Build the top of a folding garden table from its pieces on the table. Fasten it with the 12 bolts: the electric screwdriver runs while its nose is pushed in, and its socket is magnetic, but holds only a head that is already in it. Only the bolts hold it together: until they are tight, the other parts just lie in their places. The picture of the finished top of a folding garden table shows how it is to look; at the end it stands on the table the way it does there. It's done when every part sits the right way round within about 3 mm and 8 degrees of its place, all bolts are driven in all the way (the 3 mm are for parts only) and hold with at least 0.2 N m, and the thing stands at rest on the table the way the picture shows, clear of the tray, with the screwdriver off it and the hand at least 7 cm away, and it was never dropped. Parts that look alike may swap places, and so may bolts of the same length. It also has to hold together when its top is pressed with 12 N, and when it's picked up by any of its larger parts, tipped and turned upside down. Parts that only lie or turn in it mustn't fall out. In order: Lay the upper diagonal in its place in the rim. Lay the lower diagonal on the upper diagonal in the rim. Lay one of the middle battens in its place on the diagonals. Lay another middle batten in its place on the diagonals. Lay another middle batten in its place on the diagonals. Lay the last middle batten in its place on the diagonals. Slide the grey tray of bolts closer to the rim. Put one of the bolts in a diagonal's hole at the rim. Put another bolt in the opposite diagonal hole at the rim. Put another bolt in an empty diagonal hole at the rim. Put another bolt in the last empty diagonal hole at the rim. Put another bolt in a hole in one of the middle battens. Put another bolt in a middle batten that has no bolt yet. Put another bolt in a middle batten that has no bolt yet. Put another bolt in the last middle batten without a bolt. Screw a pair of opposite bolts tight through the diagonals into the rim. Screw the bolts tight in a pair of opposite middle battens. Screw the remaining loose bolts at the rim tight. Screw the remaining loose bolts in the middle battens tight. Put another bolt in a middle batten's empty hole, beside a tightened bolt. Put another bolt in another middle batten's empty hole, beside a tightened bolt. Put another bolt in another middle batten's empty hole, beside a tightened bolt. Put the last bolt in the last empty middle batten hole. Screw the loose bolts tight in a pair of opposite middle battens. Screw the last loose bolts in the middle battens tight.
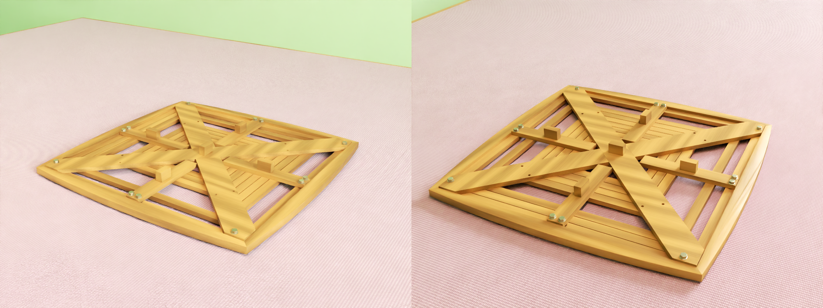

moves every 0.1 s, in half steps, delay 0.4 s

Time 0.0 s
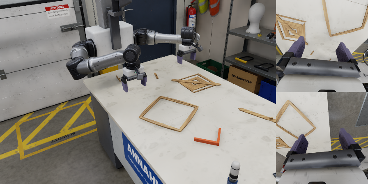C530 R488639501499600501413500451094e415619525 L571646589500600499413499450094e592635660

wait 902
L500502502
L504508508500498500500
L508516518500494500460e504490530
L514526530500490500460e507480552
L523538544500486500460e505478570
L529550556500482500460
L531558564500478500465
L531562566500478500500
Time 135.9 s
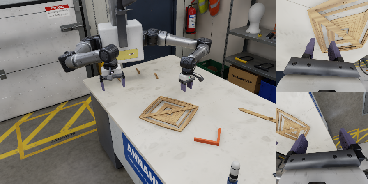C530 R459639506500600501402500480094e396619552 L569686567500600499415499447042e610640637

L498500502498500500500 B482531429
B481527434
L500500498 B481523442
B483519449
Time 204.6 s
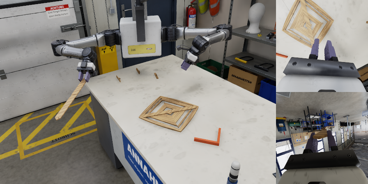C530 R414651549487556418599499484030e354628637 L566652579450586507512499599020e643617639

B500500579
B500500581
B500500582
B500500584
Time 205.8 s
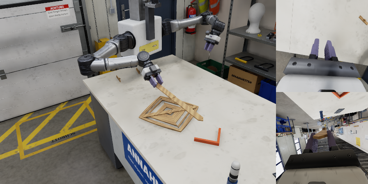C530 R527651527545556431584499554030e424628553 L620652651458586471443499582020e637617747

B500500581
B500500580
B500500579
B500500576
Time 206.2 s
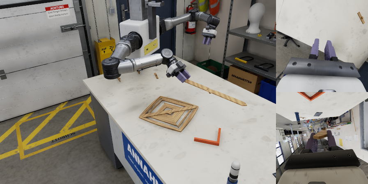C530 R567651540561556445567499574030e461628538 L625652684467586462423499564020e617617781

B500500574
B500500571
B500500568
B500500565
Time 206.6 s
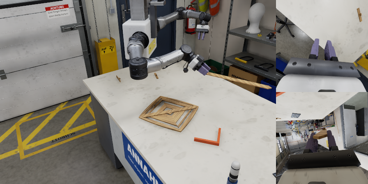C530 R601651561573556461547499588030e499628533 L622652715477586455410499544020e590617807

B500500561
B500500558
B500500555
B500500551
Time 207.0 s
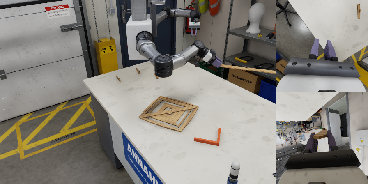C530 R626651587580556478527499596030e533628537 L612652741488586451403499523020e561617824

B500500546
B500500542
B500500538
B500500534
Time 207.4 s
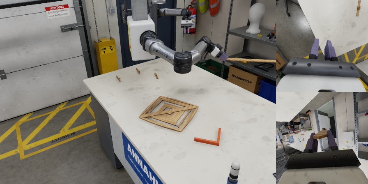C530 R642651611582556493509499600030e559628545 L601652760497586449400499505020e535617833

B500500529
B500500524
B500500519
B500500514
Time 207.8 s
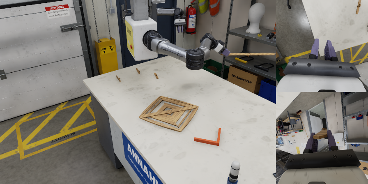C530 R650651631583556504496499600030e577628554 L590652773504586449400499491020e515617836

B500500509
B500500504
hold
hold
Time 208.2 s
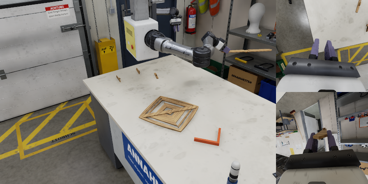C530 R654651642582556510488499599030e587628561 L583652780508586450401499484020e504617837

hold
hold
hold
hold
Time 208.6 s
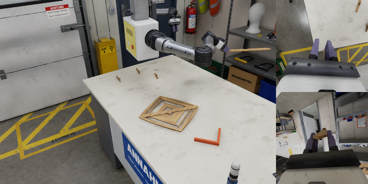C530 R655651645582556512486499599030e589628562 L581652781508586450402499482020e501617837

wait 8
R500506500 L500506500
R500518500e500518500 L500518500e500518500
R500530500e500532500 L500530500e500532500
R500540500e500544500 L500540500e500542500
R500546500e500550500 L500546500e500548500
R500556500e500558500 L500556500e500558500
R500562500e500562500 L500562500e500564500
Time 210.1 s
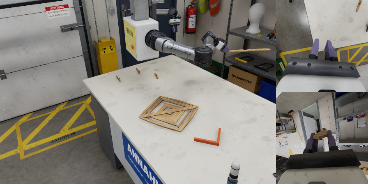C530 R655653645582556512486499599030e589630562 L581654781508586450402499482020e501618837

R500566500e500566500 L500566500e500568500
R500568500e500570500 L500570500e498570498
R500568500e502570500 L500570500e498570498
R500566500e502568498 L500566500e498568498
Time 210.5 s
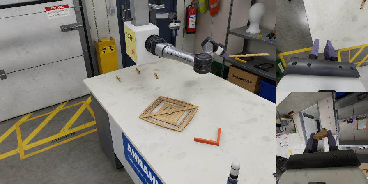C530 R655665645582556512486499599030e589644562 L581667781508586450402499482020e501633837

R500564500e504564498 L500564500e498564496
R500558500e504558498 L500558498e498558496
R500550500e506552498 L500550500e498550496
R500540500e506544498 L500540500e498540496
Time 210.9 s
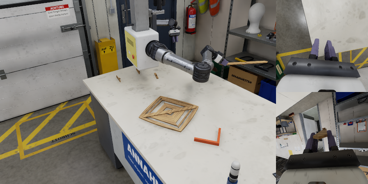C530 R655679645582556512486499599030e588656562 L581680781508586450402499482020e502645837

R500528500e506532498 L500530500e498530496
R500518500 L500518500
hold
R500502500
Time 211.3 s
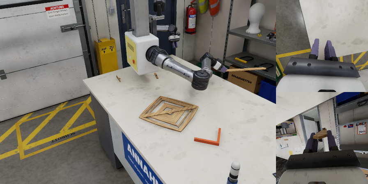C530 R655692645582556512486499599030e588669563 L581693781508586450402499482020e502658837

hold
L500502500
hold
hold
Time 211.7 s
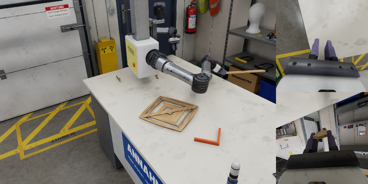C530 R655696645582556512486499599030e588673562 L581697781508586450402499482020e501661837

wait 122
R500500496
R500500486500504500500
R498500468500508502500
R497502446500512504500
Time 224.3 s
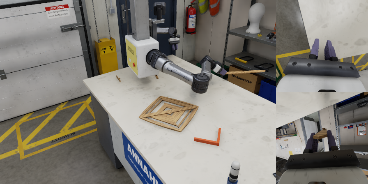C530 R655696645582556512486499599030e588673562 L581697781508586450402499482020e501662837

R497502426500516504500
R495500408500520504500
R493500400500524506500
R495502400500524506500
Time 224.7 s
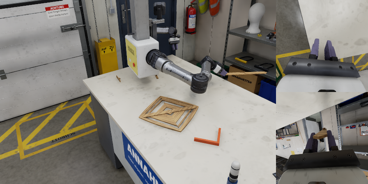C530 R654696640582557509490499600030e586672561 L581697782508586450402499482020e501662837

R497502402500524504500
R495502404500524502500
R495502404500524504500
R495502404500522504500
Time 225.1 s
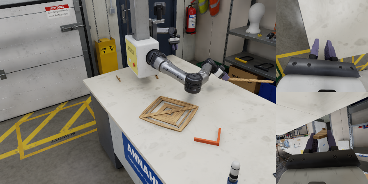C530 R653697620579561496506499600030e575667553 L581697781508586450402499482020e501662837

R495502402500522502500
R493502400498524502500
R493502402498524502500e460486489
R493502404498524500500
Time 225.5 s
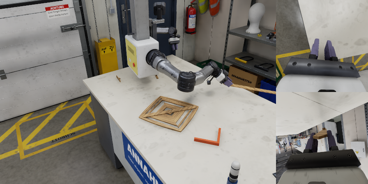C530 R652697598576563482524499597030e563660547 L581697781508586450402499482020e501662837

R495502404498524500500
R493502400498524500500
R493502400498524500500
R493500400498524498500
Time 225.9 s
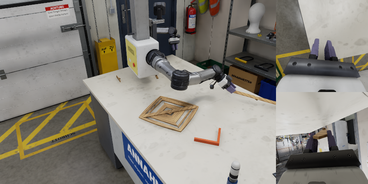C530 R650698577570564469541500591030e553655544 L581697781508586450402499482020e501662837

R493500400498524498500
R493500404496522498500
R493500404496524498500
R493500404496524498500e494504498
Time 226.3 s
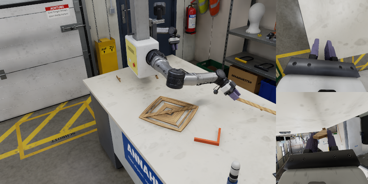C530 R648698555563564456557501582030e546652543 L581697781508586450402499482020e501662837

R493500404496522498500
R495502404496522496500
R495502402496524496500
R493500402496524496500
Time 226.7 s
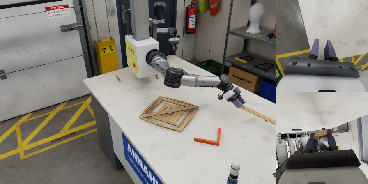C530 R647699533555562444571502571030e543650542 L581697781508586450402499482020e501662837

R493500402494524494500
R493500402494522494500
R495502406494522496500
R495500406494522496500
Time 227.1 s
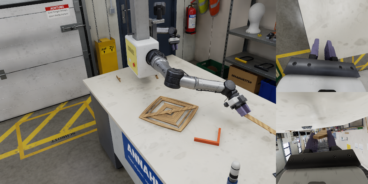C530 R645699508544559432583501555030e545652542 L581697781508586450402499482020e501662837

R497502414494518494500
R497508422494516496500
R501514436496512498500
R505518450496506498500
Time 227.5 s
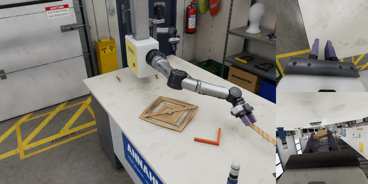C530 R643699489535555424591501542030e549653543 L581697781508586450402499482020e501662837

R509522458
R513526460
R513526464500500500500
R512526468
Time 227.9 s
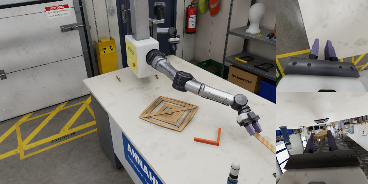C530 R642701473528552419595499532030e557658545 L581697781508586450402499482020e501662837

R510526474
R508522484
R506516492
R504510496
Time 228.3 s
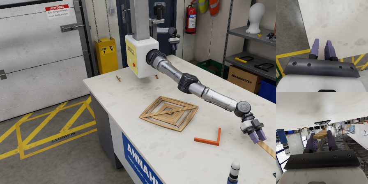C530 R644707464528551419595499531030e566664548 L581697781508586450402499482020e501662837

hold
R502502500
hold
hold
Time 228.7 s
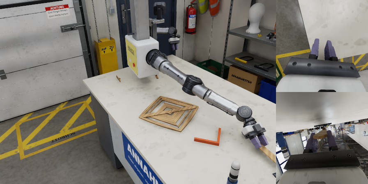C530 R646711461528551419595499532030e573670552 L581697781508586450402499482020e501662837

hold
hold
hold
hold
hold
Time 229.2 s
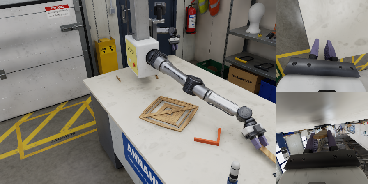C530 R646711460528551419595499532030e574671553 L581697781508586450402499482020e501662837

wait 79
R500504500
R500508500
R500512498
R500514498
R500512500
R500508500
R500506498
hold
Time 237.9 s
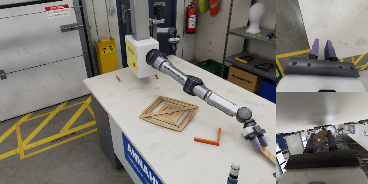C530 R646713460528551419595499532030e576672554 L581697781508586450402499482020e501662837

R500504502
R498502506
R498502508
R496500508
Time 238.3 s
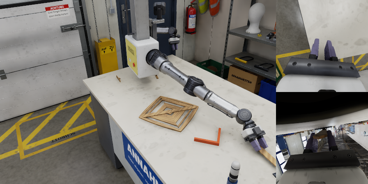C530 R646715460528551418595499532030e576673554 L581697781508586450402499482020e501662837

R498502508
R496500508
R498500510
R496500510
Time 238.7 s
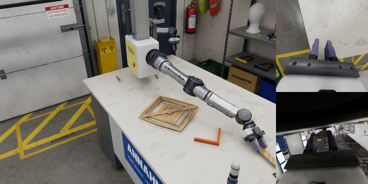C530 R646715461528550418595499532030e575672553 L581697781508586450402499482020e501662837

R496502510
R496502512
R496502518
R496502520502502502500
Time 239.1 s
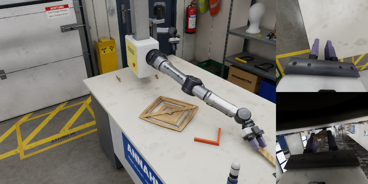C530 R645715462528550418595499532030e572670551 L581697781508586450402499482020e501662837

R498502522
R498504524502502500500
R498504524
R498504524502500500500
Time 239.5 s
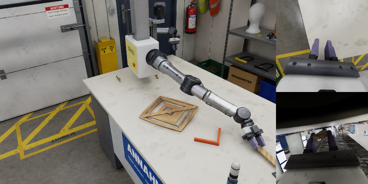C530 R644715464527551418595499531030e569668550 L581697781508586450402499482020e501662837

R498502524502500500500
R498502524502502500500
R500504522
R500504518
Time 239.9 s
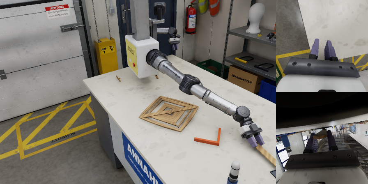C530 R644715467526550417596500529030e567667549 L581697781508586450402499482020e501662837

hold
hold
hold
hold
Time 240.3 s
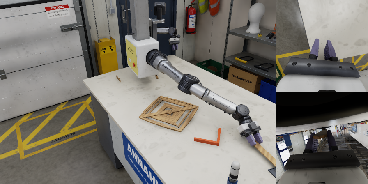C530 R644715470524550417596499528030e566665548 L581697781508586450402499482020e501662837

hold
hold
hold
hold
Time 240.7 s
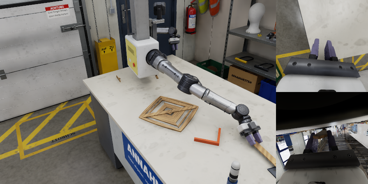C530 R644715471524550417596499528030e566665548 L581697781508586450402499482020e501662837

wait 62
R500502508
R500504510504500502500
R498504514
R498506518
R498506522504500500500
R498506526
R498504528
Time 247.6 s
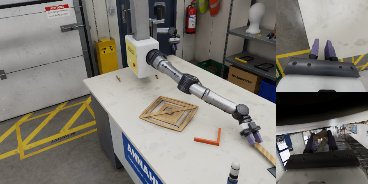C530 R644715471524551417596499528030e565665548 L581697781508586450402499482020e501662837

R496504530502500502500
R496504534
R497504536502500500500
R497504538502502500500
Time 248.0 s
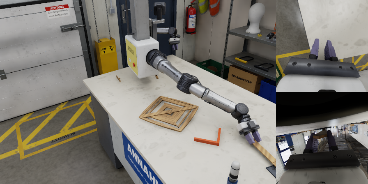C530 R643715473524552418596499527030e564664547 L581698781508586450402499482020e501662837

R497504540
R497504542502502500500
R495504544
R495504544
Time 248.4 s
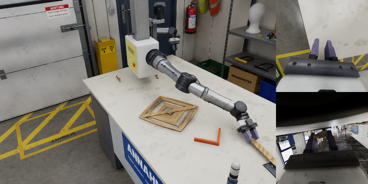C530 R643715478522552417597500526030e562662546 L581697781508586450402499482020e501662837

R495504542502500500500e486498494
R495502544
R495502546
R495502548
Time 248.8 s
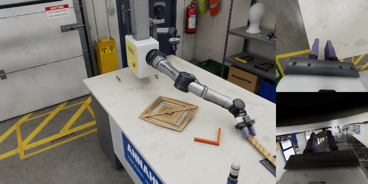C530 R642715485521552417597500524030e560660546 L581697781508586450402499482020e501662837

R493504548502500500500
R493504550
R491504552
R491504550
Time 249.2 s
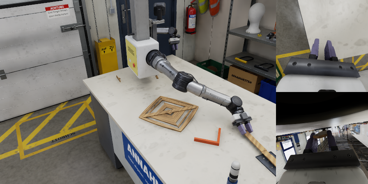C530 R640715492520552417597499523030e557659545 L581697781508586450402499482020e501662837

R491504548
R491502548
R491502550
R491504548502500500500
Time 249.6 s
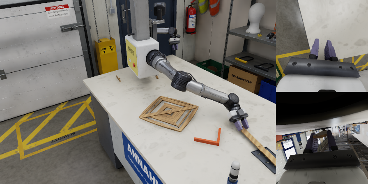C530 R638715501520552417597499523030e555657544 L581697781508586450402499482020e501662837

R491504548
R491502550
R493502548502500502500
R493504548
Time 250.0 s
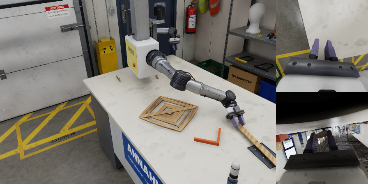C530 R636715509520552417597499523030e553656544 L581698781508586450402499482020e501662837

R493504544
R491502544
R491502544
R491502542502500500500
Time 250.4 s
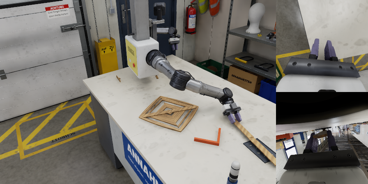C530 R635715518519552417598500522030e553655544 L581697781508586450402499482020e501662837

R491502542
R491502542e500508498
R491502544
R493502544
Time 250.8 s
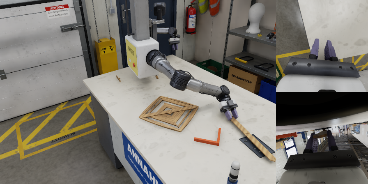C530 R633715527519552417598500522030e553655544 L581697781508586450402499482020e501662837

R493502544
R493502544
R493502542
R493502540
